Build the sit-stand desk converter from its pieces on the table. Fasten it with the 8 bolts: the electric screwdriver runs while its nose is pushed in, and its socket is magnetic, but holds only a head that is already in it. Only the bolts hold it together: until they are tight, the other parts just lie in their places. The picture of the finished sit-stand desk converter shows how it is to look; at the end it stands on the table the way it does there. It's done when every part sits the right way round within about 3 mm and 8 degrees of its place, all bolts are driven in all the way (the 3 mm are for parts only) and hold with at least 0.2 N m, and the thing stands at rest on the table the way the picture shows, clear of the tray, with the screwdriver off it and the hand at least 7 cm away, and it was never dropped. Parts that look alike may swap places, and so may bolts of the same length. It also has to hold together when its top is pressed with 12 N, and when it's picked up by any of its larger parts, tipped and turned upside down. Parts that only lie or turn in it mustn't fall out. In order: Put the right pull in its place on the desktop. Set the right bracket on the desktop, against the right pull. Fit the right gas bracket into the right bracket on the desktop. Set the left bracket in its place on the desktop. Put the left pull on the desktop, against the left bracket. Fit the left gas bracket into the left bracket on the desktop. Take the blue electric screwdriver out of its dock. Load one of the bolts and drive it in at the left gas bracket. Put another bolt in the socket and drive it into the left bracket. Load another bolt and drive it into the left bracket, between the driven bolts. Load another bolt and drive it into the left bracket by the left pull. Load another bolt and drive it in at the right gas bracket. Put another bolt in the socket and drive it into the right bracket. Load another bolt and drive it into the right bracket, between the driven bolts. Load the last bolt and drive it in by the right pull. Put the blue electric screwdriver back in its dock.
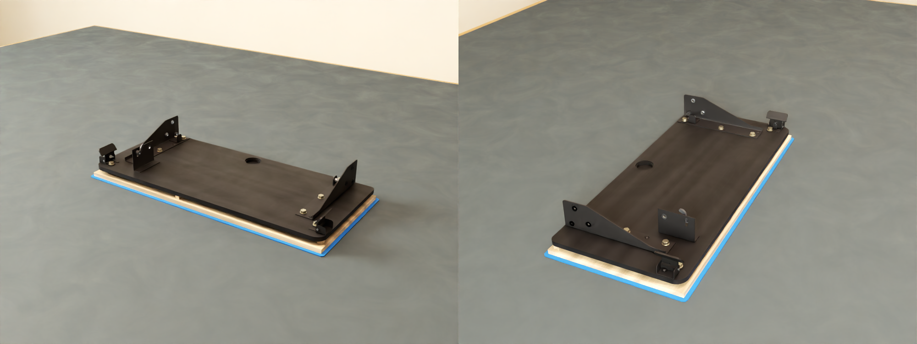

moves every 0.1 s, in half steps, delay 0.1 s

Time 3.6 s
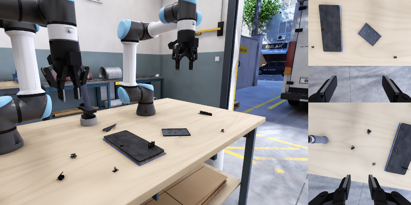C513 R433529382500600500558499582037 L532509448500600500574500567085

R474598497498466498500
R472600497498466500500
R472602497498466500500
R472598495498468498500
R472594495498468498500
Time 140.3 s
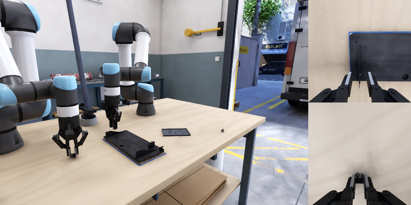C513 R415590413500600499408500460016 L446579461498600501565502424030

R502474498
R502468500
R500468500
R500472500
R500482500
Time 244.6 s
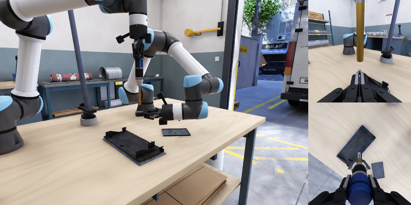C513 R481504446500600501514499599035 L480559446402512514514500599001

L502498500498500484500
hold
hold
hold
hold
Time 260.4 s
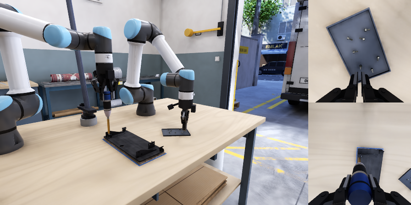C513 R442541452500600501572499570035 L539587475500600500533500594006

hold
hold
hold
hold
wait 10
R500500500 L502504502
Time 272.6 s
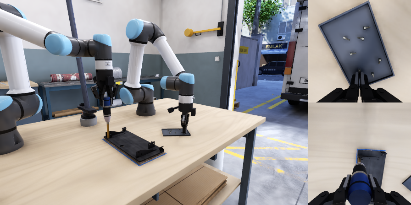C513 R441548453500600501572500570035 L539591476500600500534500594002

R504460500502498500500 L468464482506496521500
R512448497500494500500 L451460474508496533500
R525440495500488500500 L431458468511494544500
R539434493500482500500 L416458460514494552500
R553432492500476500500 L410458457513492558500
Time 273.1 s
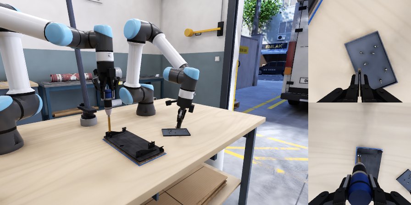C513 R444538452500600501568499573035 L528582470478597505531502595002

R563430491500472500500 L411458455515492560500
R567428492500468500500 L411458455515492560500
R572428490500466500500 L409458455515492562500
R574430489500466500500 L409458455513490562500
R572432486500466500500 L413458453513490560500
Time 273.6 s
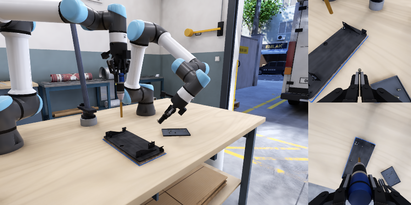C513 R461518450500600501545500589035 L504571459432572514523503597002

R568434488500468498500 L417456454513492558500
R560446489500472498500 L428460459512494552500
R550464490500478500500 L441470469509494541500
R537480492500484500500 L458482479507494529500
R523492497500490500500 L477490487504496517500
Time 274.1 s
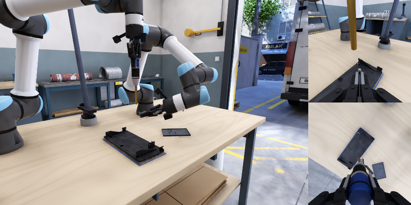C513 R478503447499600501519500598035 L483560448406532514515500599002

R510500497500494500500 L493496493501498510500
R504502498
R502502498500500498500
hold
hold
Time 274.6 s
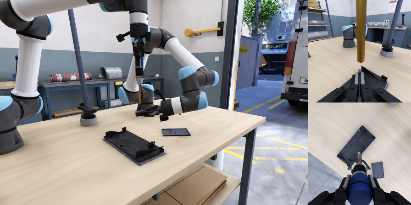C513 R482503446499600501514499599035 L480558446404524513514500599002

hold
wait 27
R498500500
R496504502
R492508501
R486514502
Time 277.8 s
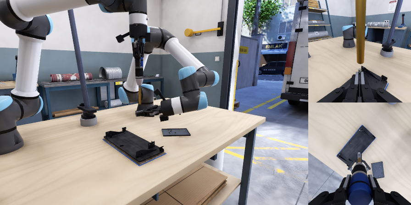C513 R481503446500600501514499599035 L480559446404524513514500599002

R482518502
R484520502
R486520500
R488516501
R492512501 L500498500
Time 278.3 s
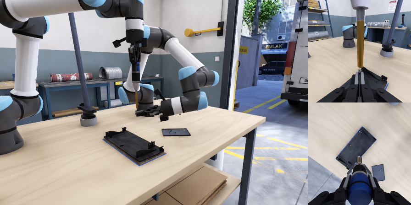C513 R477509447500600501514499599035 L480559446404524513514500599002

R496506500
R500502500
hold
hold
hold
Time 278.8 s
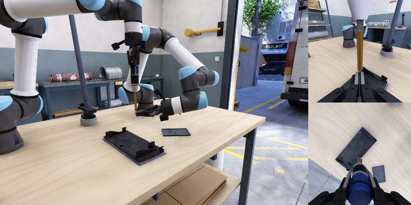C513 R476511447500600501514499599035 L480558446404524513514500599002

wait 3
R500500500
hold
R500502500
R500502500500510500500
R500500500500526500500
R502500500500536500500
R502500500500538500500
R502500500500538500500
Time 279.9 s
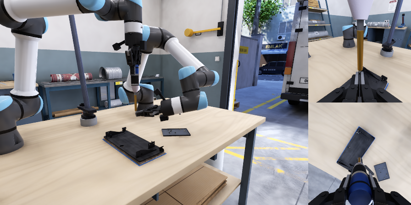C513 R476511447500600501530499595035 L480558446404524513514500599002

R502500500500538500500
R502500500500538500500
R502500500500538500500
R500500500500538500500
R500500500500538500500
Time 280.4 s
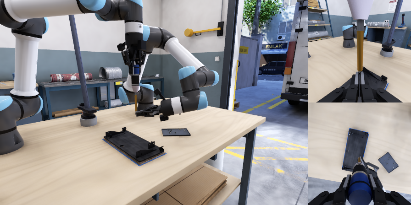C513 R477511447500600501562499578035 L480558446404524513514500599002

R500500500500538500500
R500500500500538500500
R500500502500536500500
R500500502500538500500
R500500500500538500500
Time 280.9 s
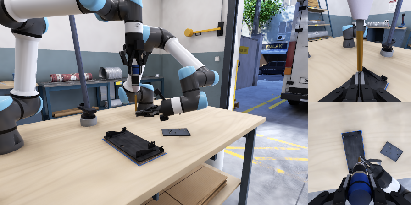C513 R477511447501600500586499551035 L480558446404524513514500599002

R500500500500538500500
R502500500500538500500
R502500500500538500500
R500500500500538500500
R500500500500538498500
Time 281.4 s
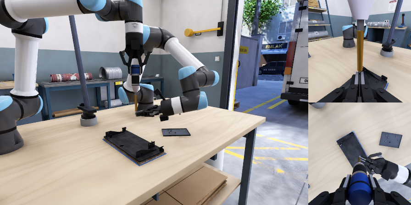C513 R477511447501600500599499517035 L480558446404524513514500599002

R500498500500518500500
R500498500500486500500
R500500500500476500500
hold
hold
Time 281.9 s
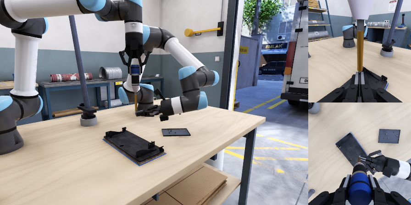C513 R477511447501600500599499510035 L480558446404524513514500599002

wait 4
R500498500
hold
R500492500
R500486500500498500500
R502480500500492500500
R502480500500480500500
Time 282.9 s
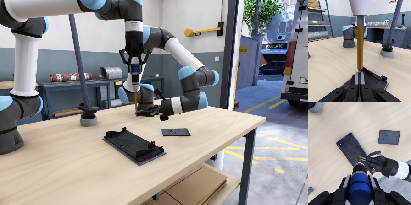C513 R477509447501600500599499513035 L480558446404524513514500599002

R504482500500466500500
R506486499500452500500 L498502500
R508492497500444500500
R508492497500440500500 L500500500
R506490499500438500500
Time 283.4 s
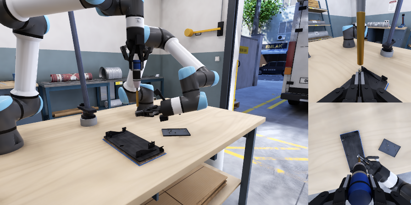C513 R479506447501600500586499551035 L480559446404524513514500599002

R506490499500436500500
R508490497500438500500
R508490497500438500500
R506490499500440500500
R506492499500446500500
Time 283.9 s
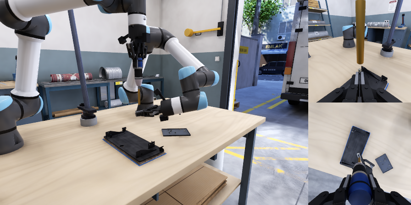C513 R481504446500600501542499591035 L480558446404524513514500599002

R506494499500458500500
R504494500500472500500
R500494502500486500500
R500496500500494500500
hold
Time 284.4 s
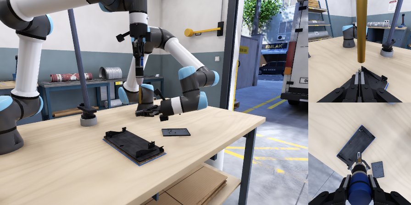C513 R481502446500600501514499599035 L480558446404524513514500599002

R500498500
hold
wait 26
R498500500
R496502500
R492506499
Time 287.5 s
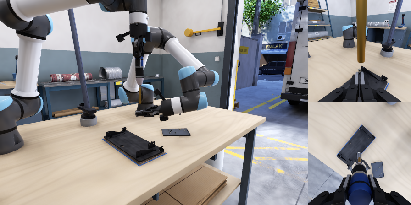C513 R481503446500600501514499599035 L480558446404524513514500599002

R488514501
R484520502
R483522504
R484520502
R488516501
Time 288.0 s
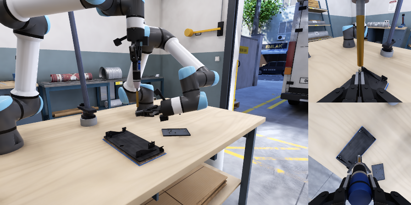C513 R478507447500600501514499599035 L480558446404524513514500599002

R492514501
R496508502
hold
hold
hold
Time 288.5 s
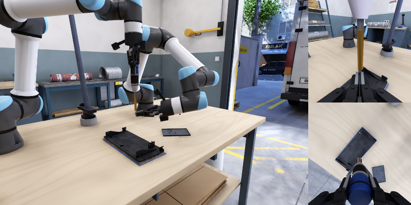C513 R476511447500600501514499599035 L480558446404524513514500599002

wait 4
R500500500
hold
R500502498
R500502498500506500500
R500502498500522500500
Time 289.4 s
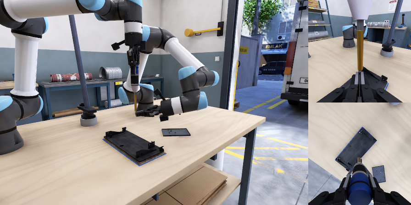C513 R476511447500600501514499599035 L480559446404524513514500599002

R500502498500534500500
R502500498500538500500
R502498500500538500500
R502498502498538500500
R502500502498540500500
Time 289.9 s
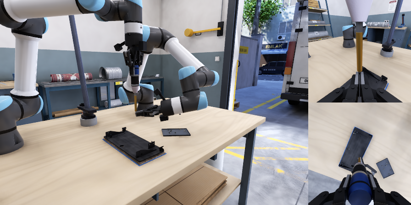C513 R476512446500600501545499589035 L480558446404524513514500599001

R502500500500540500500
R502500500500538498500
R502500502500538498500
R502500504500538498500
R502500502500538498500
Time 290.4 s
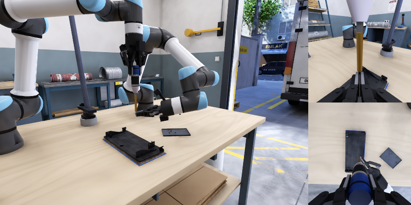C513 R477512447500600501574500567035 L480559446404524513514500599001

R500500502500538498500
R500500500502538498500
R500500500502538498500
R502500500500538498500
R500500500500538498500 L500498500
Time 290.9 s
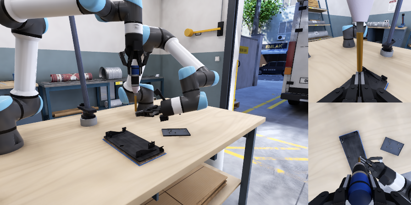C513 R477512447500600500593500536035 L480559446404524513514500599002

R500500498500538498500
R500500498500538498500
R500500498500538500500
R500498498500524500500
R500500500500494500500
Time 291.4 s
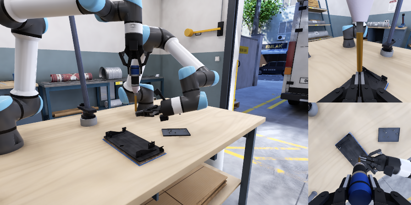C513 R477512447501600500600499501035 L480558446404524513514500599002

R500500500498476500500
hold
hold
hold
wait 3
L500500500500500500514
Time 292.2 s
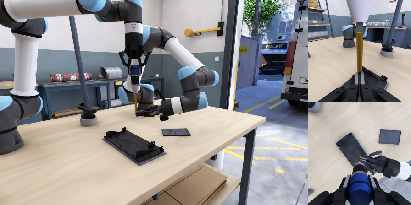C513 R477512447501600500599499511035 L480558446404524513513500599002

L500500500500500500504
hold
hold
hold
R500492500
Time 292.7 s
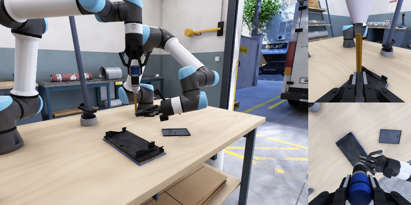C513 R477512447501600500599499511035 L480558446404524513513500599010

R500486500
R500478502 L504498500
R500472502 L508498499
R500476502 L516496498
R502484500 L520494498
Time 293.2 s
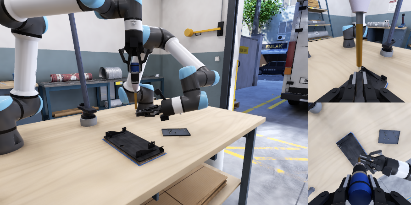C513 R477508447501600500599499511035 L481558446404524513513500599010

L518494498
R500496500 L512498497
L506500499
hold
hold
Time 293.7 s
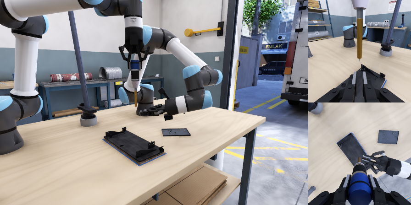C513 R477506447501600500599499511035 L485557446404524513513500599010

hold
hold
hold
hold
hold
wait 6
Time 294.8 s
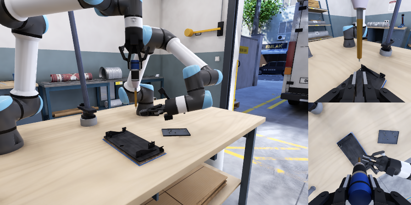C513 R477506447501600500599499511035 L485557446404524513513500599010

hold
hold
hold
hold
hold
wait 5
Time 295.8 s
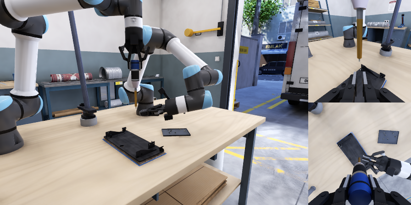C513 R477506447501600500599499511035 L485557446404524513513500599010

R498500500500498500500 L502500500502500498505
R496504502500496500500 L504502502502498496500
R491512507500490500500 L509506507505492493500
R484524518500482500500 L517512512510484487497
R474538529500474498500 L528518519515478478500
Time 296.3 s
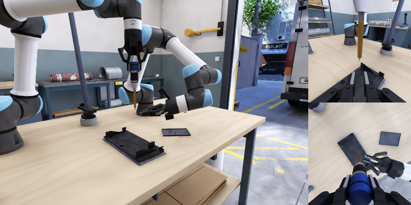C513 R475508448501600500599499517035 L486558447404528510509497599015

R463554538500464500500 L539524529520470468500
R457562543500456500500 L544526533523462462500
R456566549502454500500 L544528533525460459500
R458566549502454500500 L546528536527458457500
R465562542500460500500 L548526538527458457500
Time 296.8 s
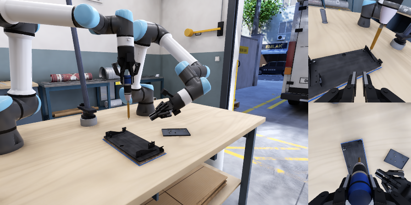C513 R465525460501600501585499552035 L497565455417555490474478594012

R472556535500468500500 L550526538527458455500
R481550522500480500500 L550528540527458455500
R486542512502488502500 L551530542527456455500
R493530505 L554530541527458457500
R498516502500498500500 L554530541527458457500
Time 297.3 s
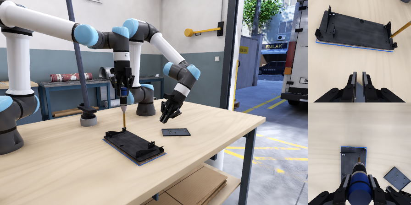C513 R459539466500600502572499570035 L511573466451585482432475569012

R500506500 L553528545529458455500
R502500500 L549526544527460457500
L544528537525464461500
L537530531522470468496
L527530523517478476500
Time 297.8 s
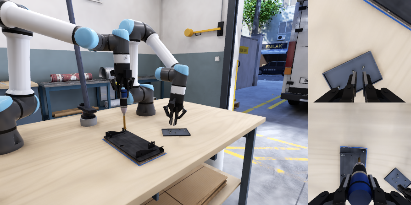C513 R459541467500600501571499570035 L524581476489599494406492534012

L518526514510486483500
L509524507505492489500
L502518502
L500510502502500498500
L502504500
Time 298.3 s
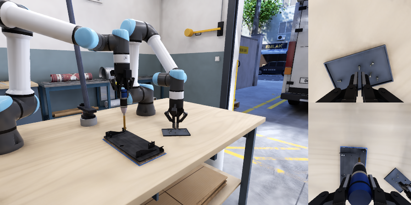C513 R459541467500600501571499570035 L527587479500600500403500524006

hold
hold
hold
hold
hold
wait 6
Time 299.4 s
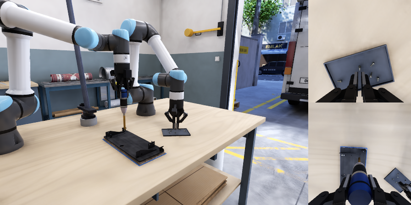C513 R459541467500600501571499570035 L528587479500600500403500524006

hold
hold
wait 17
R500500502
R500502502 L500502502
R498506502 L500504502
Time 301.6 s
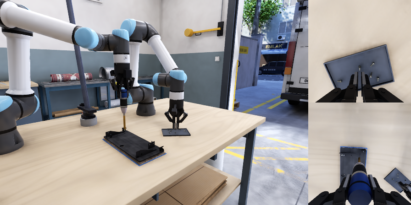C513 R459541467500600501571499570035 L528587479500600500403500524006

R494508501 L500510502
R494510503 L500514500
R498512504 L500514500
R500510502 L500510500
R498506500
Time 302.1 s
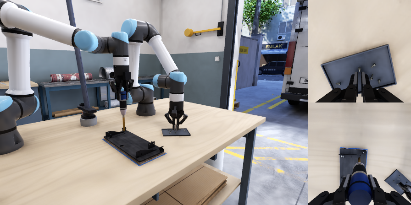C513 R458544467500600501571499570035 L528590479500600500403500524006

L500502502
hold
hold
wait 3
R502496500
R504496500
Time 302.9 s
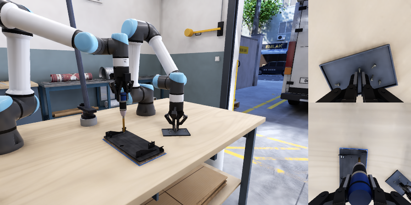C513 R458545467500600501571499570035 L528591480500600500403500524006

R504496500
hold
hold
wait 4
R498500500
hold
